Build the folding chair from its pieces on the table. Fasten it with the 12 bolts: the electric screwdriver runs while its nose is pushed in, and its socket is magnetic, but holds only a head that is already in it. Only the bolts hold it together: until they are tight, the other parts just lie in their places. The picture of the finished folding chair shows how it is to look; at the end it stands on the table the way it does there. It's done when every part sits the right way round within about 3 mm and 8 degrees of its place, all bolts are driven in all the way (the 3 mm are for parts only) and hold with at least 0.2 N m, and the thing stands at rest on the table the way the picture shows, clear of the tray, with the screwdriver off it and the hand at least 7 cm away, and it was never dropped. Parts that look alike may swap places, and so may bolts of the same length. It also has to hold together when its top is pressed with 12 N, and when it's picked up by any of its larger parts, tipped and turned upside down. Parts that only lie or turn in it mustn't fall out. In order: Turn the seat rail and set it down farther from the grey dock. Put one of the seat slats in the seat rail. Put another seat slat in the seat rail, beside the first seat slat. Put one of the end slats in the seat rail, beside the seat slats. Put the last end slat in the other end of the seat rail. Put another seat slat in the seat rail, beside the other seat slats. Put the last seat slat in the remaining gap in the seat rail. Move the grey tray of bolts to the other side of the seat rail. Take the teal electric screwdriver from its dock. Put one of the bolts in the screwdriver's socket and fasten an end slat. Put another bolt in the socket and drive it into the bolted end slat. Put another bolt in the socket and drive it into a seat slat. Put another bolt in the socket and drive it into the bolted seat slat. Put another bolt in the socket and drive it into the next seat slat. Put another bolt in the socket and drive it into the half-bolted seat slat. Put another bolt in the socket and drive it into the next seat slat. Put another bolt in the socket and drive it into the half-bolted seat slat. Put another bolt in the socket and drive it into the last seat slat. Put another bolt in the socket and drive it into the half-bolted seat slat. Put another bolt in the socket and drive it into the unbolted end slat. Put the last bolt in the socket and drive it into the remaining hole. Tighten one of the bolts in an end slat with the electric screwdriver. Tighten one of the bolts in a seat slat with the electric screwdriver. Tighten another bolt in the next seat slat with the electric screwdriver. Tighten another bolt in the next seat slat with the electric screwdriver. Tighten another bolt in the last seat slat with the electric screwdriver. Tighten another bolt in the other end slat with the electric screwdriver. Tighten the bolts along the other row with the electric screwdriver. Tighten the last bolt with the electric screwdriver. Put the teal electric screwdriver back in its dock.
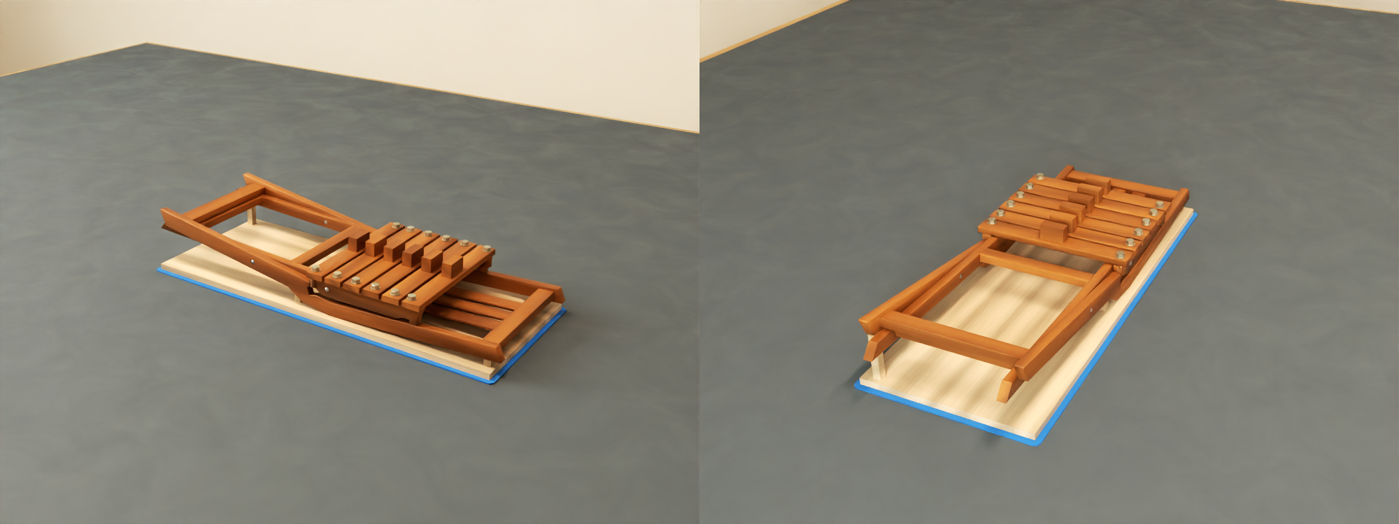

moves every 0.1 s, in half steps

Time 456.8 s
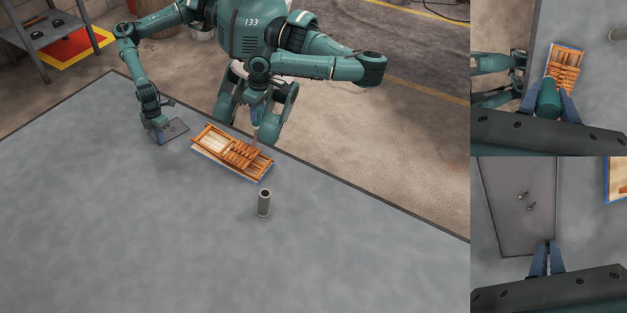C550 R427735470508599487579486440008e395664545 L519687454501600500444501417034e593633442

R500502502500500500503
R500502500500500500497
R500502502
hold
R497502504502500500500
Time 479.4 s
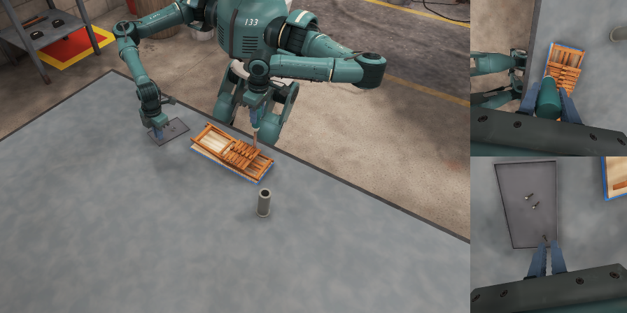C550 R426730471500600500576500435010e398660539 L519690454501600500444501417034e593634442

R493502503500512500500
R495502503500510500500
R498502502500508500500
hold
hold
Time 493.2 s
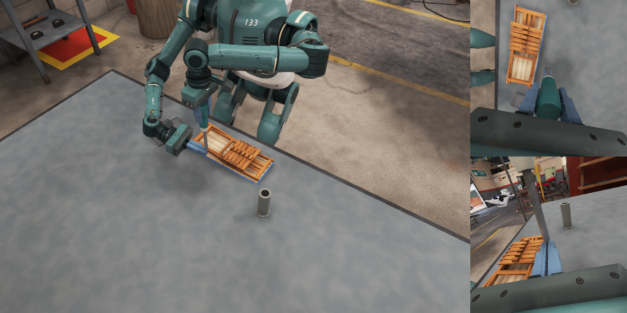C550 R477710434590518460459500409001e422696531 L476670434501600500444501417034e551622438

R502494500498500498500 L500506502
L500508500
L500508500
hold
L500508500
hold
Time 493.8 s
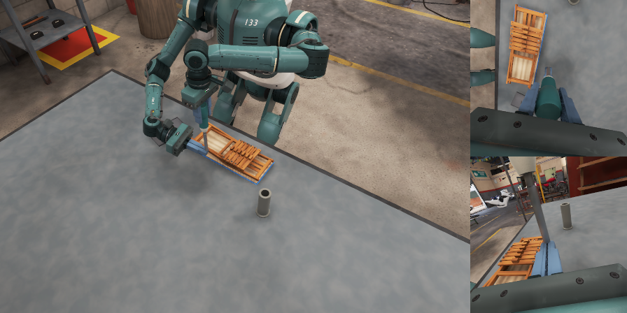C550 R477710434590518459459500409001e422696531 L476670434501600500444501417034e551622438

hold
hold
hold
L502504500
L502500500
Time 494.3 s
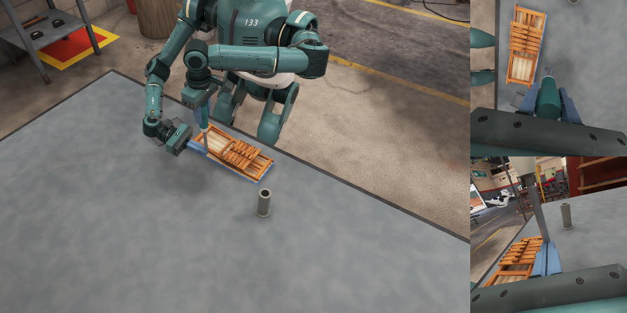C550 R477710434590518460459500409001e422696531 L476670434501600500444501417034e551622438

L500498500
L500498500
hold
hold
hold
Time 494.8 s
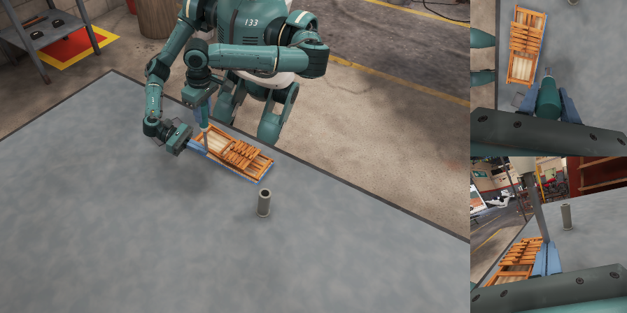C550 R477710434590518460459500409001e422696531 L476670434501600500444501417034e551622438

hold
hold
hold
L500500500
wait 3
R500500500500500500514
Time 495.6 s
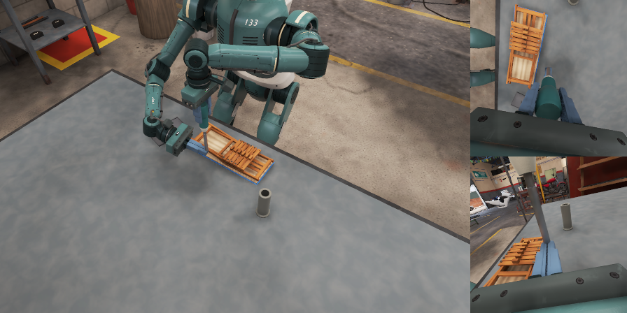C550 R477710434590517460459500409001e422696531 L476670434501600500444501417034e551622438

R500500500500500500508
hold
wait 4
L500496500
R498500502 L502492500
R491498505 L507490497
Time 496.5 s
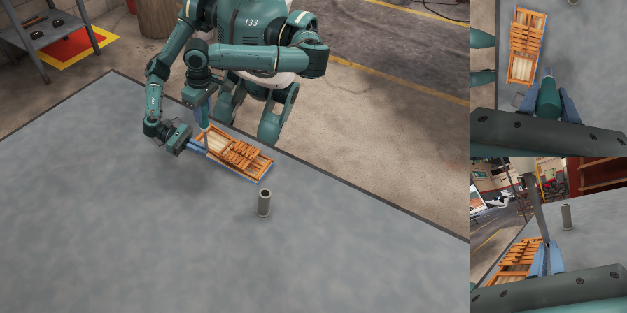C550 R477710434590517460459500409007e422696531 L476670434501600500444501417034e551622438

R482498511506502501500 L517492495
R472500520520504501500 L534498494
R467502527536508500500 L550506494
R463506538557514502500 L570518494e570508496
R464508546575522503500 L580528496
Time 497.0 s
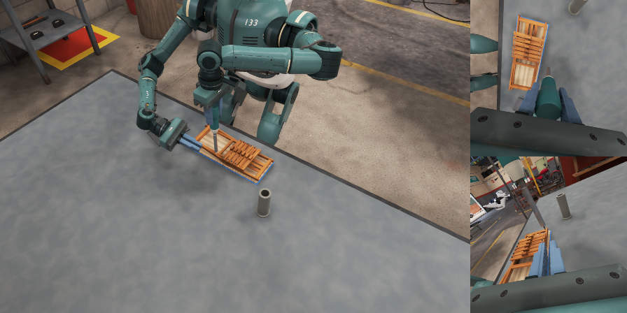C550 R470710440587528460453522414007e413692536 L487671432501600500444500417034e561623437

R463510550588530505500 L582534498
R464510553593540504500 L571536500
R464512555594548506500 L557534500
R464510557592556508500 L539528499
R464508557587562511500 L522520500
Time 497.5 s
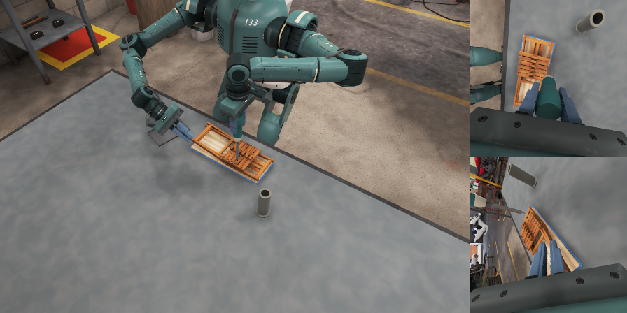C550 R460713453570563467429567477007e399673543 L503680432501600500444500417034e578629437

R462508556581568512500e474414510 L510512502
R462508556577574515500
R461508558572578519500
R461510558564582519500
R460512556557588522500
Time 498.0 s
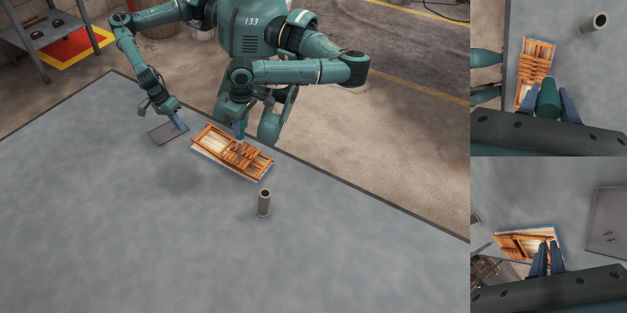C550 R450715468541589481437543564007e394653545 L505682432501600500444501417034e579629437

R460518556552590527500
R462528554544588530500
R465538551535584530500
R468546545526576527500e509484481
R476546532517558521500
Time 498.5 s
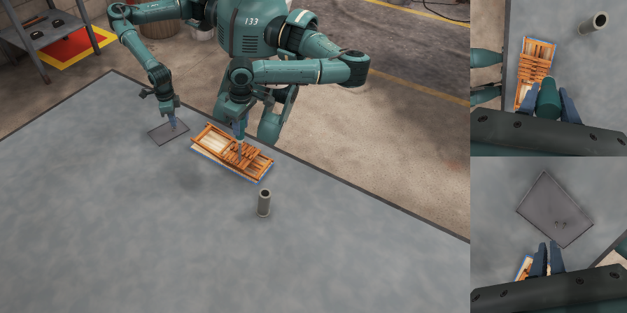C550 R440723482507600496498504600007e395645542 L504681432501600500444501417034e579629437

R486540522509538516500
R494530511505518509500
R499520504502506502500
R500510502
hold
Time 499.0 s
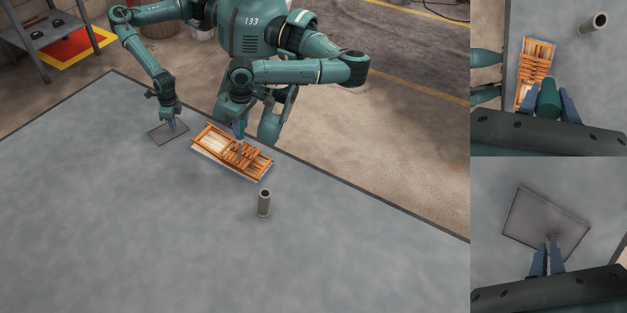C550 R438730485500600500516500599007e396647540 L504681432501600500444501417034e579629437

R500500500500500500500
hold
hold
hold
hold
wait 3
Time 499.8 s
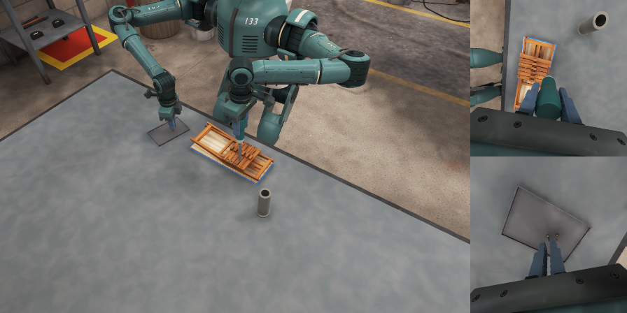C550 R438730485500600500516500599007e396647540 L504681432501600500444501417034e579629437

hold
hold
hold
hold
hold
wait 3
